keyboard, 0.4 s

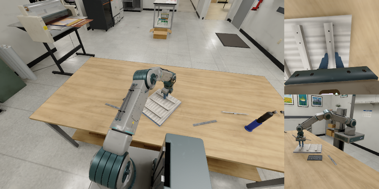R 208 751 679, 0 100 0, 66 0 75, 21. Base. Head -80 47. Camera 786, 0 73 68, 100 0 0

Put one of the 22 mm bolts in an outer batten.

> r3 x21
